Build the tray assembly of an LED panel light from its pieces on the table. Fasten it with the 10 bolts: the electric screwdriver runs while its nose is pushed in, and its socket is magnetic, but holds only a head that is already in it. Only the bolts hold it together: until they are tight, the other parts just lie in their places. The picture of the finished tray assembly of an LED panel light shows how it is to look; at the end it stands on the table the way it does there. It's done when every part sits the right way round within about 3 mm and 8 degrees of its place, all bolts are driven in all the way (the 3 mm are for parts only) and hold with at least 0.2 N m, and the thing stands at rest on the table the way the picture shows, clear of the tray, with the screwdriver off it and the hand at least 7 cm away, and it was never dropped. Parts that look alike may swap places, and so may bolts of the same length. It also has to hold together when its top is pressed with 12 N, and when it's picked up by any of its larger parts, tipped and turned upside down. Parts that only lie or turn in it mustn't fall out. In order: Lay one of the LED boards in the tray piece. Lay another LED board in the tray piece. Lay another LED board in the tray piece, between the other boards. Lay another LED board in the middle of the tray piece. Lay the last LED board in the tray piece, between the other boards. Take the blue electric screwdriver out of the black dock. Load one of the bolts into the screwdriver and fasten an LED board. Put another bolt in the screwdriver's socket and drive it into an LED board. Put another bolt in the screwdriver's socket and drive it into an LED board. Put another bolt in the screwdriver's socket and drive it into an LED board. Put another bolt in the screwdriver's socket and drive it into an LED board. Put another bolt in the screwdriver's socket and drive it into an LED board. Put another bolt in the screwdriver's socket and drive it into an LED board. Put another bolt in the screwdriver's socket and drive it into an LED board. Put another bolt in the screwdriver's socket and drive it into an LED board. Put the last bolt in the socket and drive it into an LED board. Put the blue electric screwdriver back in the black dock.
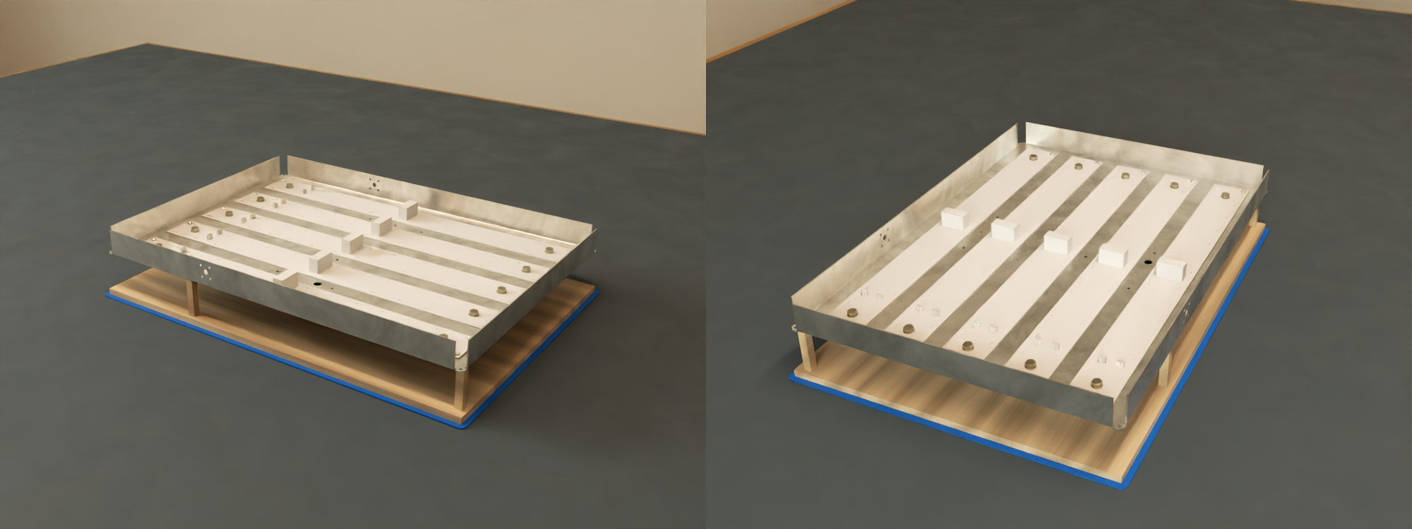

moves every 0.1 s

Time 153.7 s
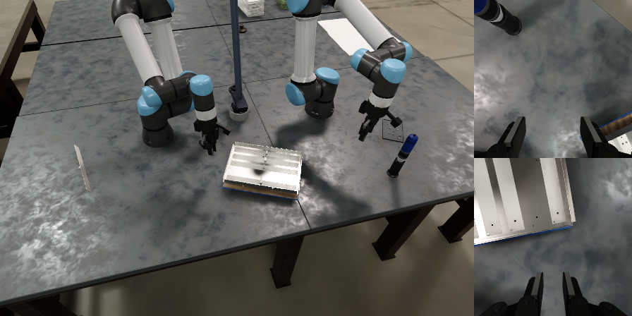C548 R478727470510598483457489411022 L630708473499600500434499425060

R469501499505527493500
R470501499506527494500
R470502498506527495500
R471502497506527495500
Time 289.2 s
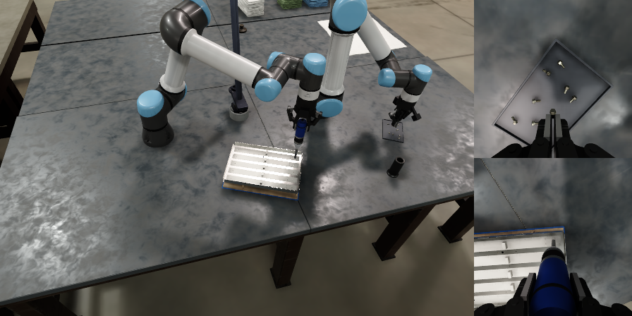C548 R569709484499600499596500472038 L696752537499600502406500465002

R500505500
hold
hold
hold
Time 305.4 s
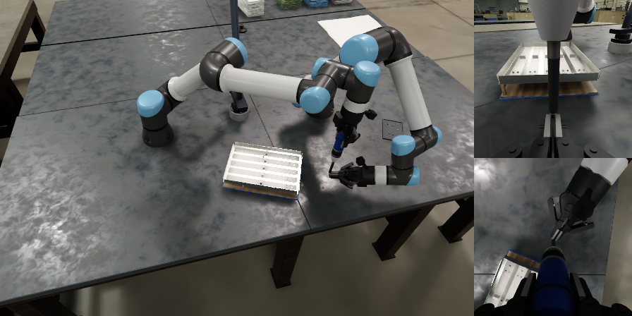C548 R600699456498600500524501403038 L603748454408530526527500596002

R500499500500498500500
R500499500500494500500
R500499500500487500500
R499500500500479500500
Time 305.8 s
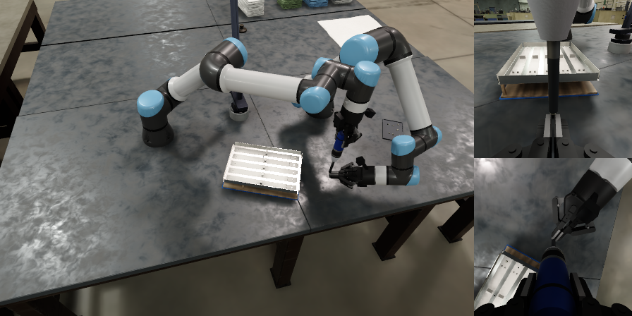C548 R600699456498600500538501408038 L603748454408530526527500596002

R499500500500473500500
R500499500500471500500
R500499500500470500500
R500499500500470500500
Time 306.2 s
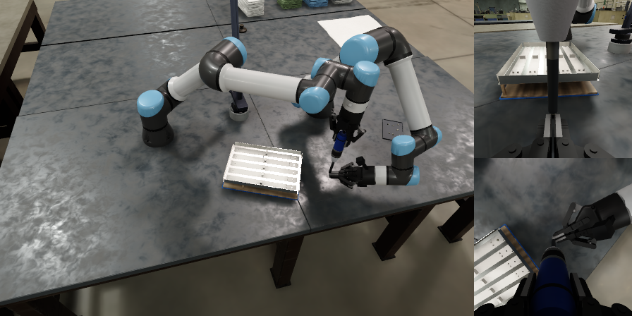C548 R600699456498600500571501429038 L603748454408530526527500596002

R500499500500471500500
R500499500500471500500
R500499500500475500500
R500499500500487499500
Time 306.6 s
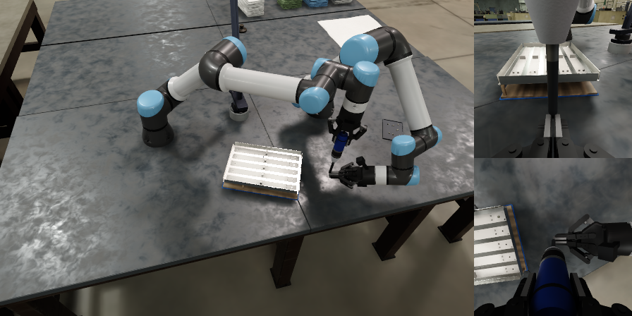C548 R600700455498600500594501467038 L603747454408530526527500596002

R500500500500498499500
R500499500500506500500
R500499500500508500500
hold
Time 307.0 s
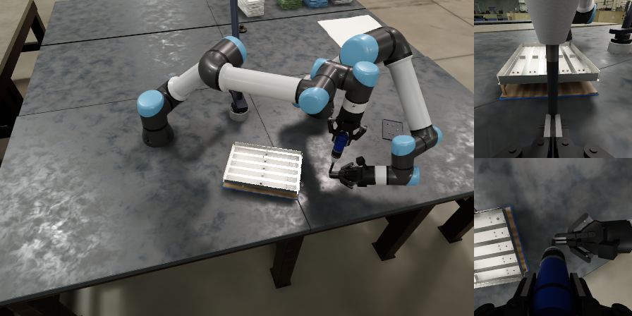C548 R600700455498600500592501460038 L603748454408530526527500596002

hold
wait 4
L500500500500500500514
hold
L500500500500500500504
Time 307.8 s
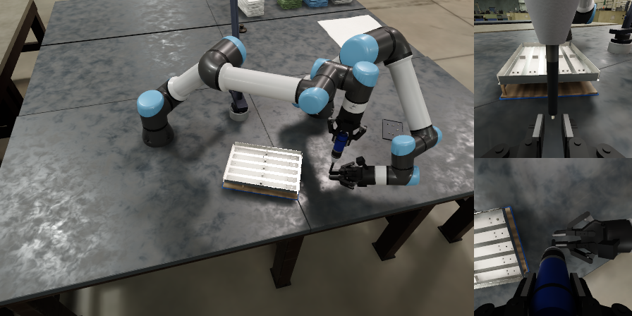C548 R600700455499600500592501460038 L603748454408530526527500596019

R500497500
R500495500
R500493500
R500491500
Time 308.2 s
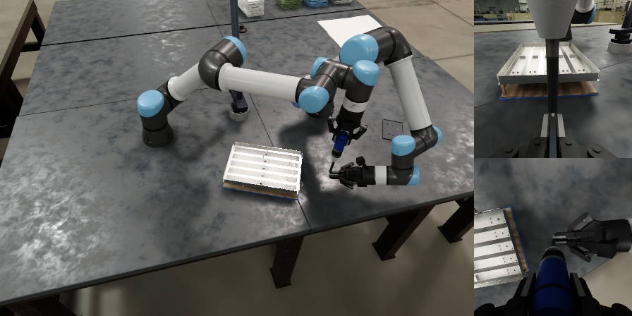C548 R600699455499600500592501460038 L603748454408530526527500596007

R500489500
R500489500
R500491500
R500493500
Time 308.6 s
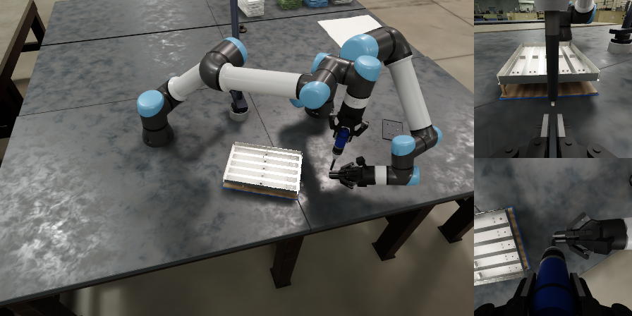C548 R600695455499600500592501460038 L603748454408530526527500596007

R500495500
hold
hold
hold
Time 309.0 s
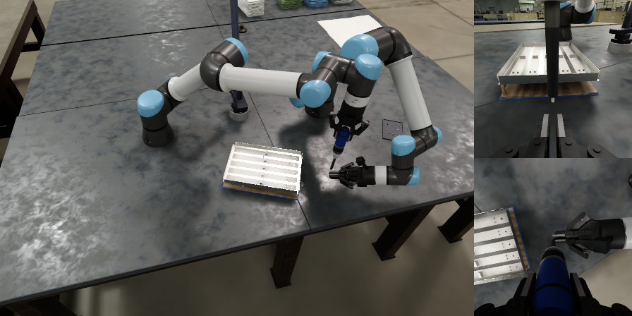C548 R600694455499600500592501460038 L603748454408530526527500596007

hold
hold
hold
hold
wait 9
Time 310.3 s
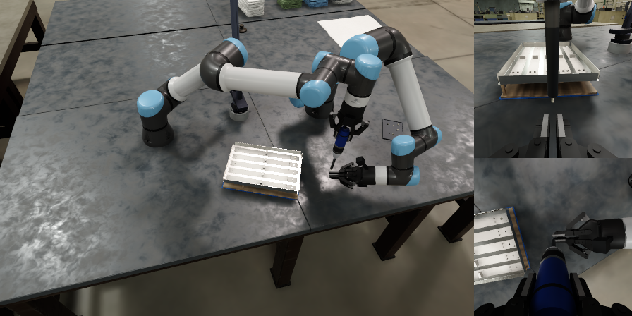C548 R600694455499600500592501460038 L603748454408530526527500596007

L501500500500500500507
R497495501 L507500498
R494492503 L514500496
R487492507 L525500496497501499495
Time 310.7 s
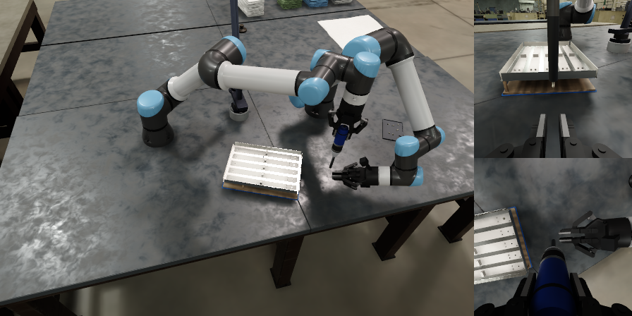C548 R598692456499600499592501460038 L607748453408530526527501596014

R478496510500499500500 L534500499494502498500
R467497515 L537500508487504497500
R458498519500498500500 L536499518480507496500
R454497520 L532498525476510495500
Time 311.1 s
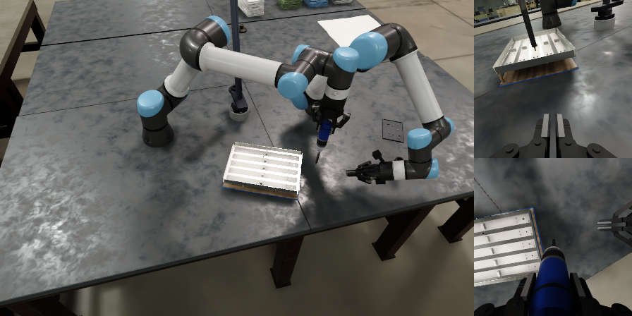C548 R586692462499600500593501462038 L621748457411538524533518593006

R452497520500498501500 L529498529475511494500
R452497522 L528499530475512493500
R452498523500498501500 L528500530476513493500
R453497523 L527499529477514493500
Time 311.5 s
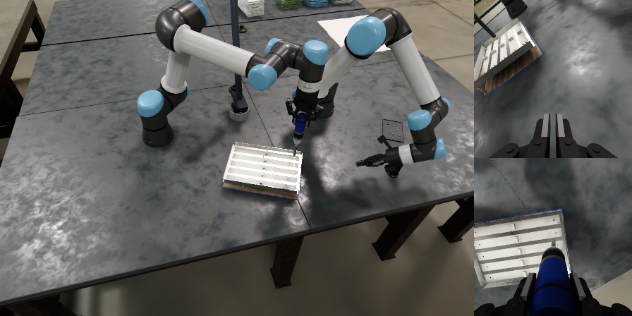C548 R562692473499600499594501465038 L636747471420556521552548570006

R453497523500498500500 L527498529477515493500
R453497522500498500500 L528499529478517492500
R452498521500498501500 L528499529479517492500
R452498520500498501500 L528499529479518492500
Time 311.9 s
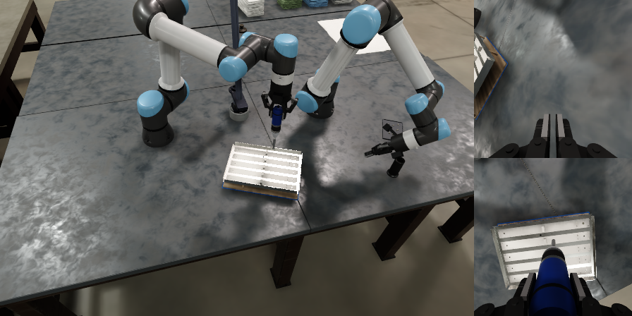C548 R541692483500600499595500468038 L648747484431570517571561536006

R454497519500498501500 L528499528480519492500
R454497520500498501500 L528498528481520491500
R455498521500498501500 L528497528482520491500
R458499520 L527497529483521491500
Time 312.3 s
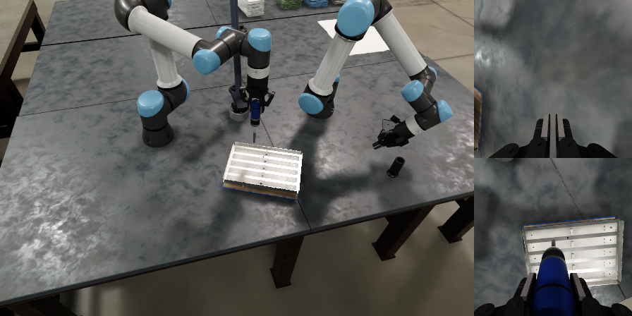C548 R523691491500600499596500470038 L659746494442581514581558502006

R461501518500499501500 L527498530484522491500
R468508515500499501500 L528498530485522490500
R476516511500499501500 L529499530486523490500
R486519506500499501500 L528499529487523490500
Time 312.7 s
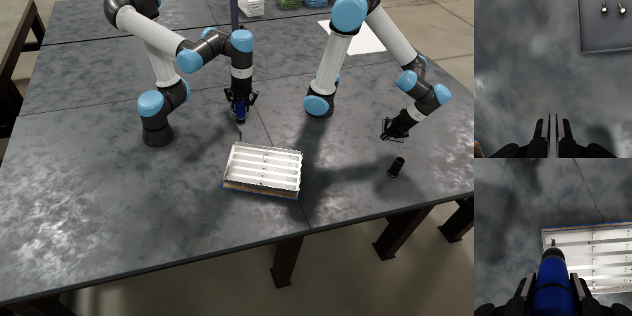C548 R509696498499600499596500472038 L672745507458590509582543462006

R495518502 L528498529488523490500
R499515501 L528498529488524489500
R500510500 L528498529489525489500
R500505500 L527499529491525488500
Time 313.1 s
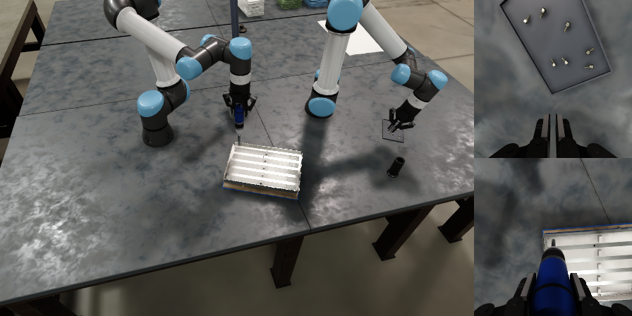C548 R507703498499600499596501472038 L686745522476597503564518426006

R500503500 L527499529492524488500
R501501500 L526499527494523489500
L525501524495521490500
L520508519497517491500
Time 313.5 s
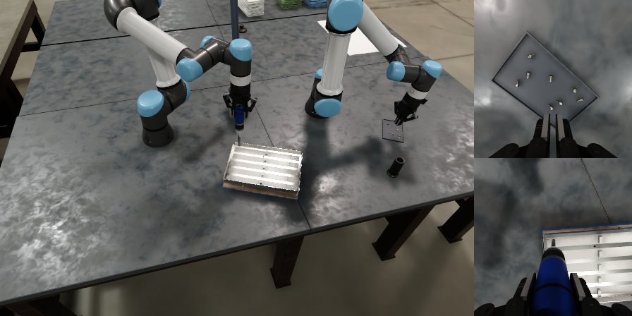C548 R508704498499600499596501472038 L696744532490600499541504409006

L514515513498512493500
L507517507499507496500
L501515502
L500511500500501499500
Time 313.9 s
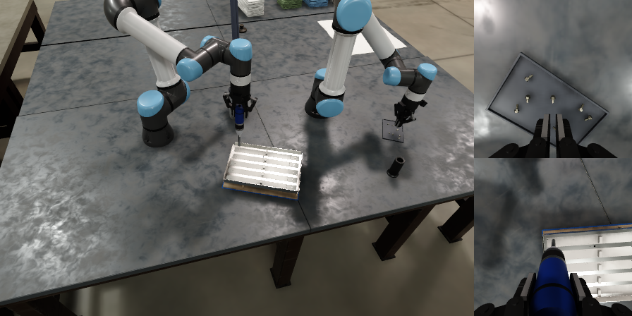C548 R508704498499600499596501472038 L700751535496600498530499405006

L500508501
hold
hold
hold
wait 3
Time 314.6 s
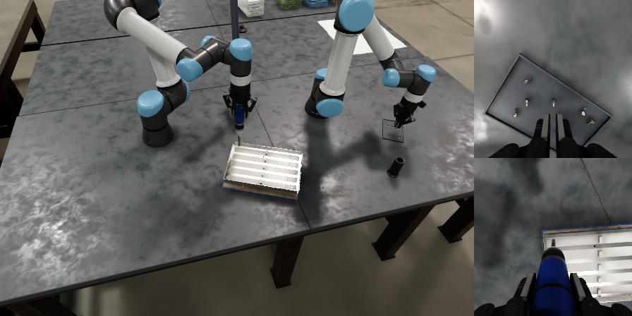C548 R508704498499600499596501472038 L700753536497600498530499405006

hold
hold
hold
hold
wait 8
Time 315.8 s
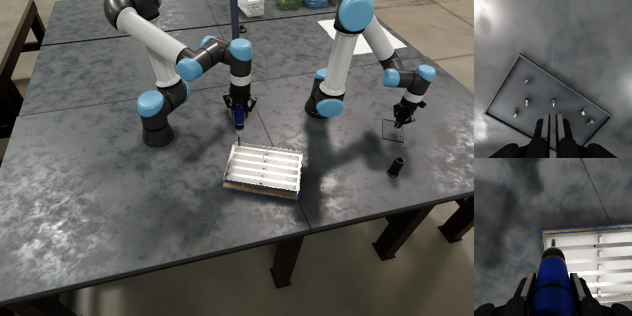C548 R508704498499600499596501472038 L700753536497600498530499405006

hold
hold
hold
hold
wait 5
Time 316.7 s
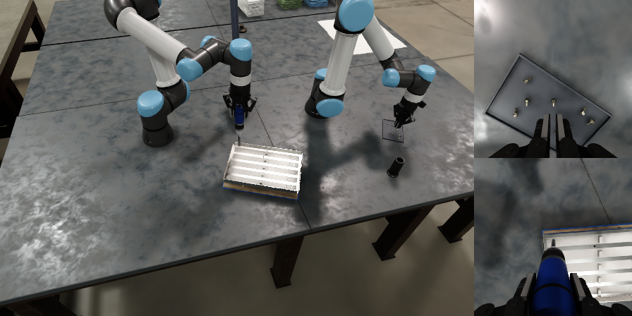C548 R508704498499600499596501472038 L700753536497600498530499405006

R499499499 L500502500
R498501496 L501507499
R498503494 L501512499
R499504495 L500513499
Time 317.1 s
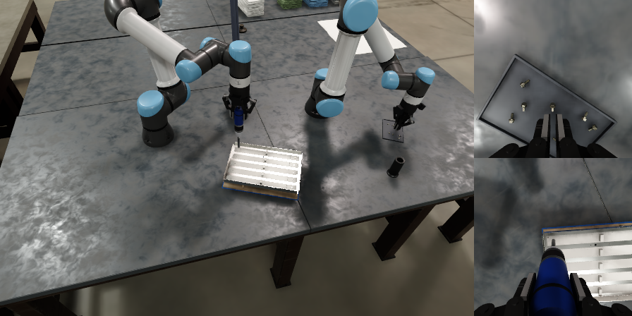C548 R507705497499600499596501472038 L700756535496600498530499405006

R499504497 L500511500
R499503498 L501507500
R499502499 L501504500
R500500500
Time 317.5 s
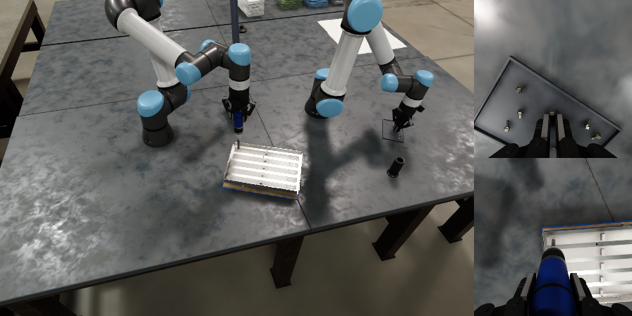C548 R507707496499600500596501472038 L700759535496600498530499405006

L500501500
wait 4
R500499500
R500500500
hold
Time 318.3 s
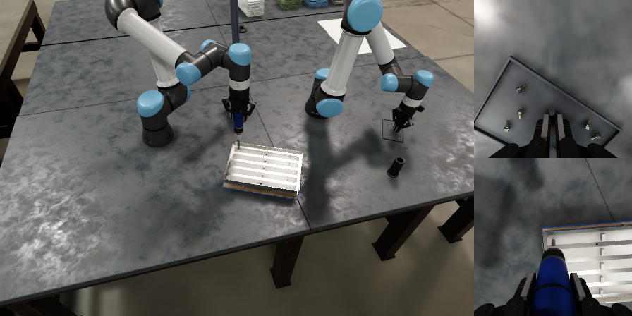C548 R507707496499600499596501472038 L700759535497600498530499405006

R501500501
hold
R501500501
R500500500
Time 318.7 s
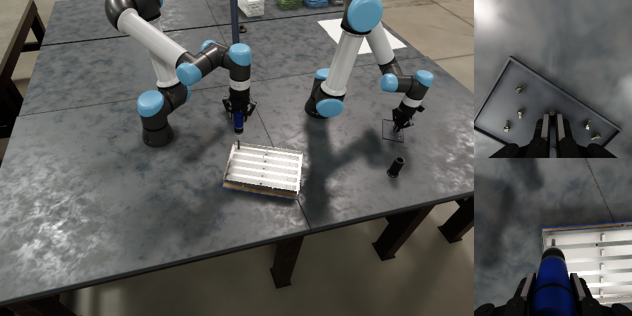C548 R507707496499600499596501472038 L700759535497600498530499405006

R499501501
R498501500
R498501499
R499502498
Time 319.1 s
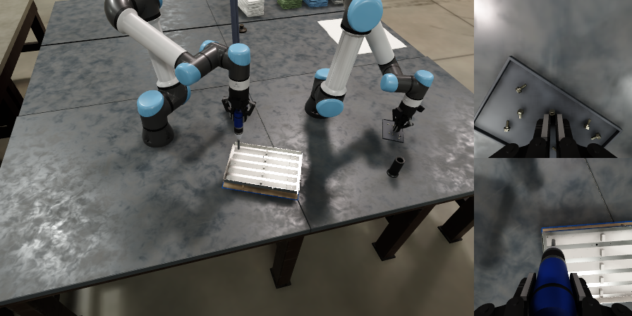C548 R507707496500600499596500472038 L700759535497600498530499405006

R500502498
R501501499
R502501500
hold
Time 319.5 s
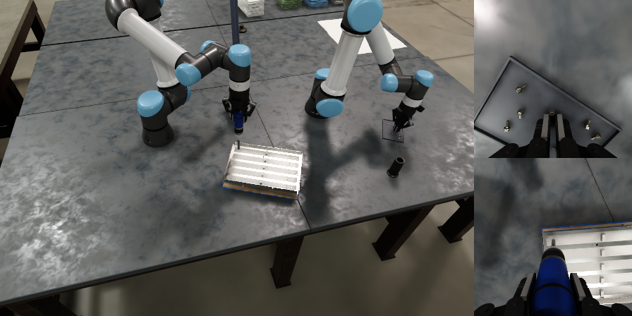C548 R507708496499600500596501472038 L700759535497600498530499405006

R500501500
R499501500
hold
hold
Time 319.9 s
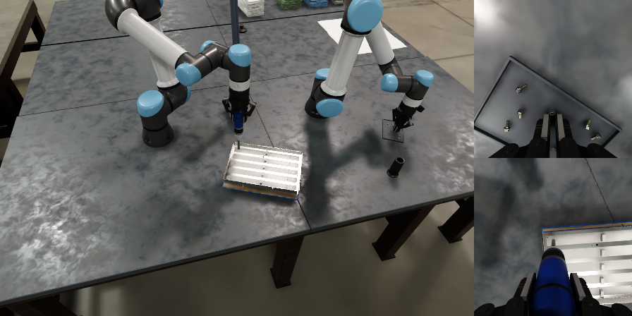C548 R507708496499600500596501472038 L700759535497600498530499405006

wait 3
R500502500
R500503500
R500503500
R500503500
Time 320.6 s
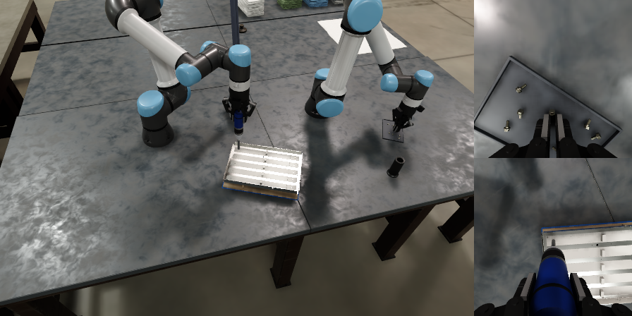C548 R507708496499600500596501472038 L700759535497600498530499405006

hold
hold
hold
hold
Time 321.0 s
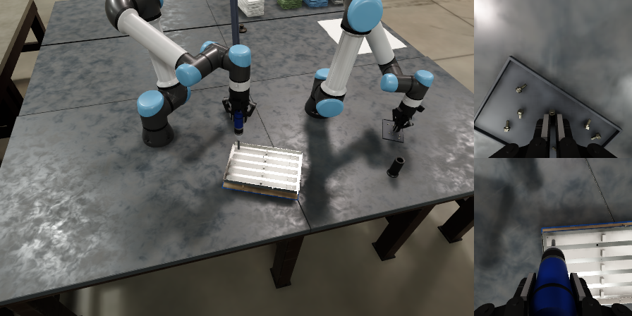C548 R507708496499600500596501472038 L700759535497600498530499405006

hold
R500503500
R500504500
L500501500500500500494
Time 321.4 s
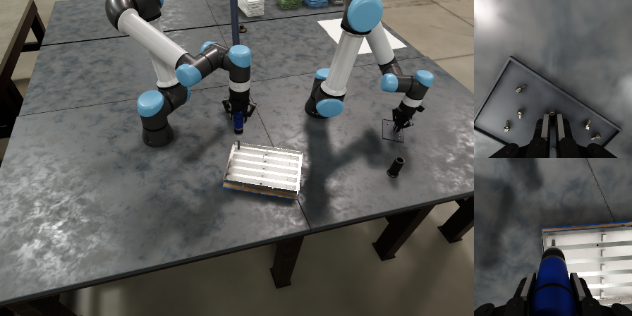C548 R507709496499600500596501472038 L700759535497600498530499405006

hold
R500504500
hold
L500499500
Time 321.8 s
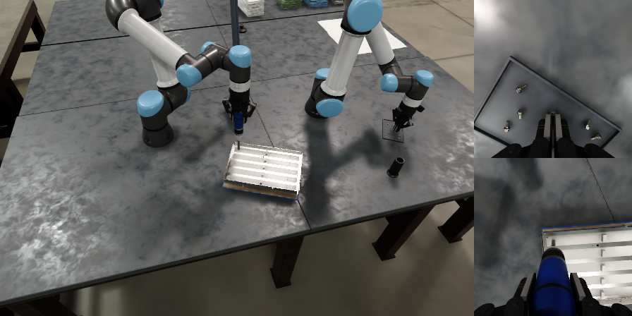C548 R507709496499600500596501472038 L700759535497600498530499405002

L500492500
R499504500 L500484500
L500482500
L500486500
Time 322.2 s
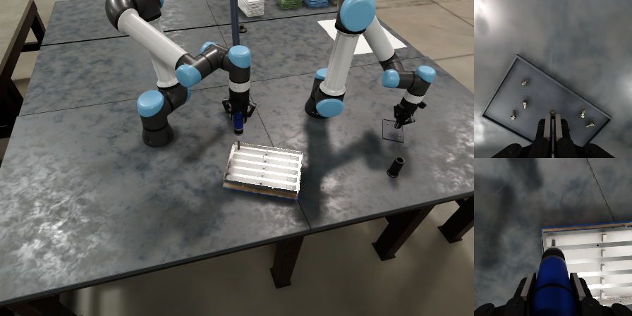C548 R507709496499600500596501472038 L700753535497600498530499405002

R500504500 L501492500
hold
hold
R500504500
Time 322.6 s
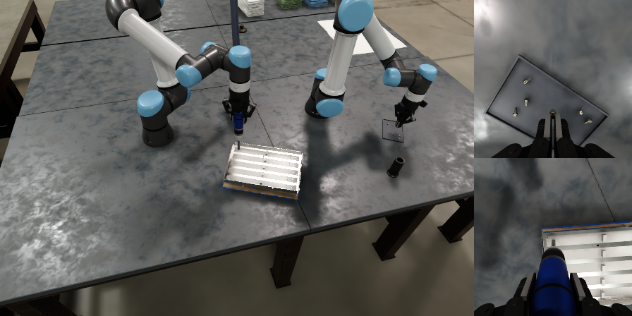C548 R507709496499600500596501472038 L700752535497600498530499405002

hold
R499505500
R499504500
hold
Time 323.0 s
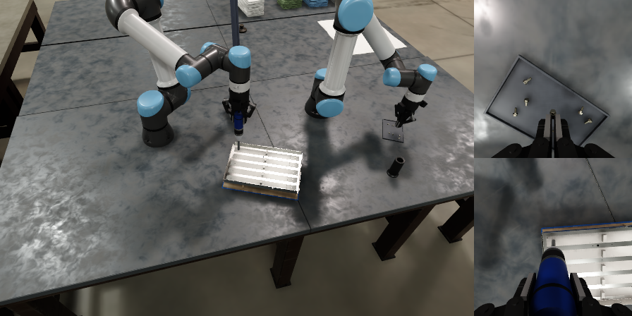C548 R507709496499600500596501472038 L700752535497600498530499405002

R500504500
hold
hold
hold
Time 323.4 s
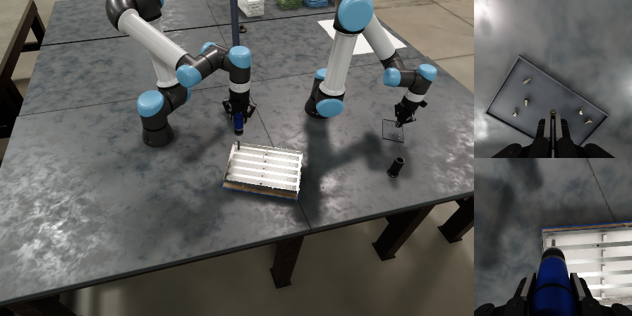C548 R507709496499600500596501472038 L700752535497600498530499405002

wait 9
R499502500
R499500501
R499500501
hold
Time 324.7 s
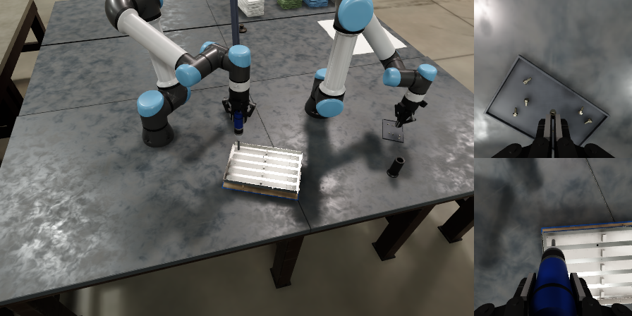C548 R507709496499600500596501472038 L700752535497600498530499405002

hold
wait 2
R500503500
R500504500
hold
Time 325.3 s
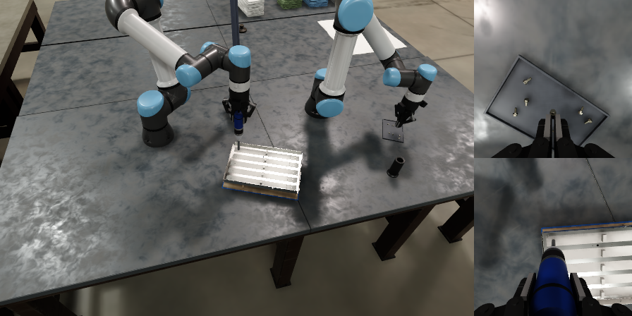C548 R507709496499600500596501472038 L700752535497600498530499405002

R499503500
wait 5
R499504500
hold
R499504500
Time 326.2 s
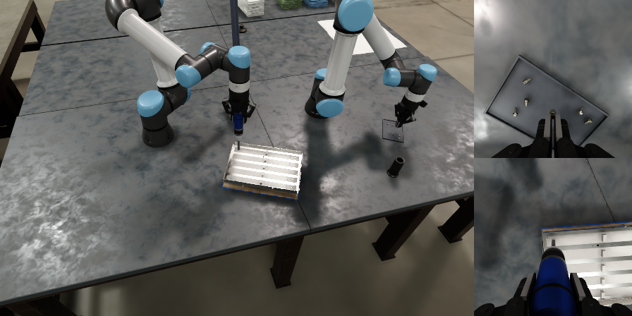C548 R507709496499600500596500472038 L700752535497600498530499405002

hold
hold
hold
hold
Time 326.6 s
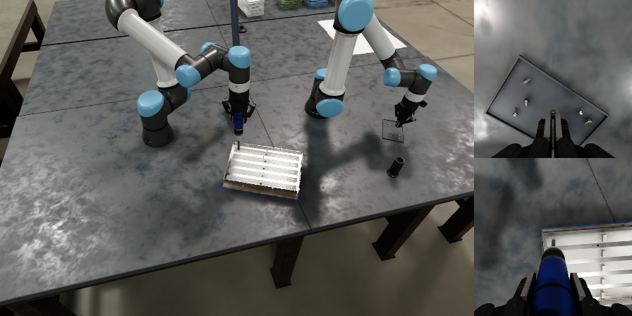C548 R507709496499600500596500472038 L700752535497600498530499405002

hold
hold
hold
hold
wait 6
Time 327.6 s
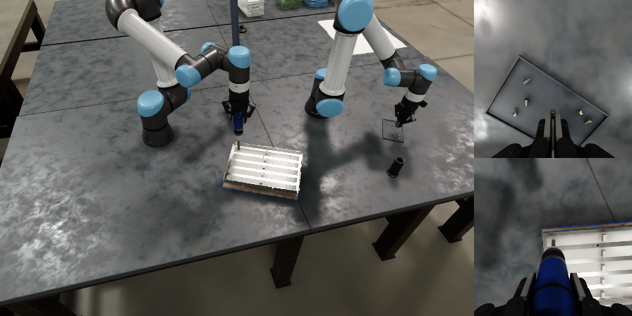C548 R507709496499600500596500472038 L700752535497600498530499405002

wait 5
R500503501
R500501501
R499500501
hold
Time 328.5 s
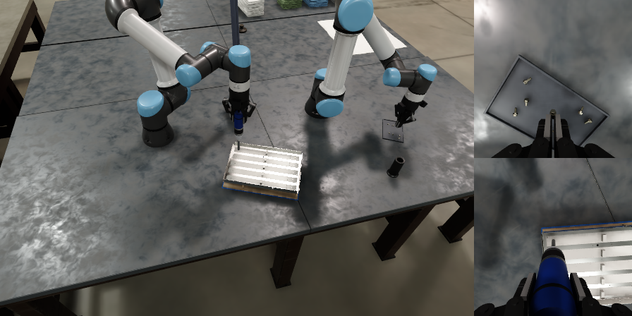C548 R507709496499600499596500472038 L700752535497600498530499405002

hold
R500501500
hold
R499502500
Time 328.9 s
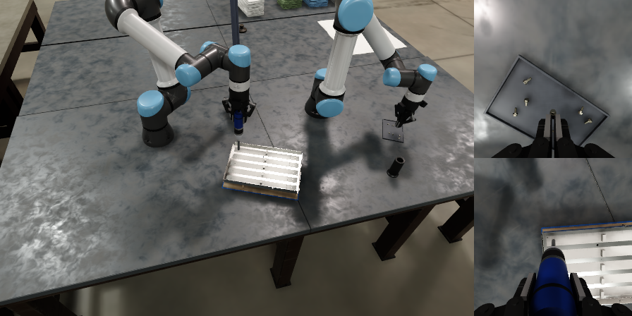C548 R507709496499600500596501472038 L700752535497600498530499405002

R499504500
hold
hold
R500503501
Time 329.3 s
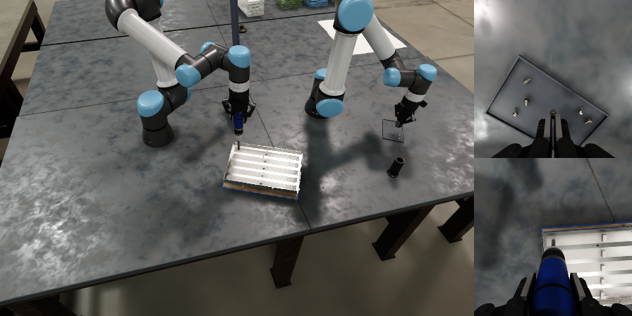C548 R507709496499600500596500473038 L700752535497600498530499405002

hold
R499503500
R499503500
hold
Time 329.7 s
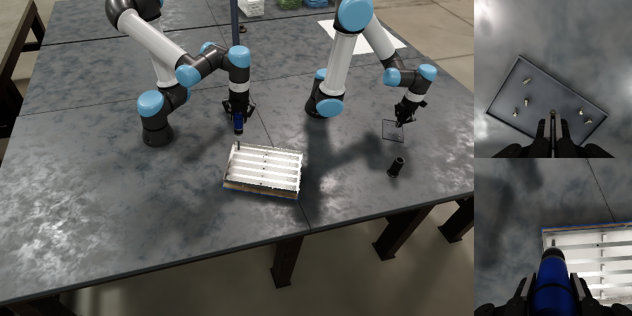C548 R507709496499600500596500472038 L700752535497600498530499405002

hold
R499504500
hold
R500504500
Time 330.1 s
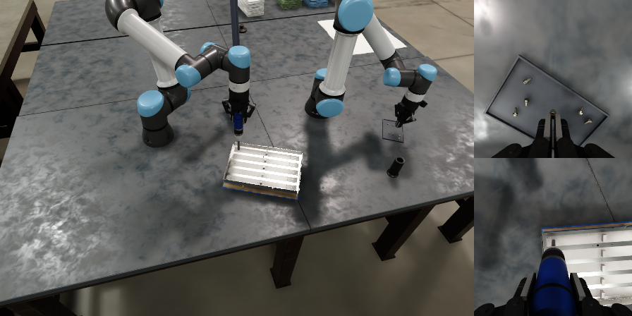C548 R507709496500600500596500472038 L700752535497600498530499405002

hold
R499505501
R499503501 L500498500
R499498500 L500492500
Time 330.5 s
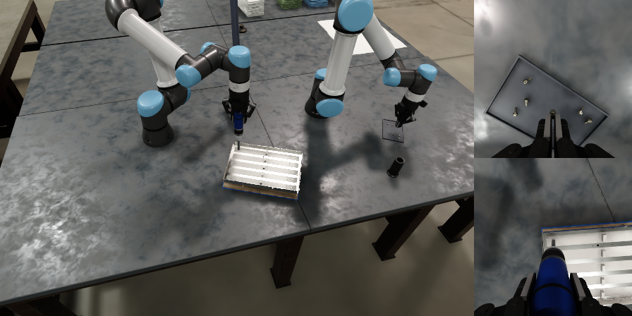C548 R507709496499600499596500472038 L700751535497600498530499405002

R499492500 L499483500500499500500
R499483500 L496471498500497501500
R501472500 L491463493501494503500
R505465498500501500500 L481468485504487507500
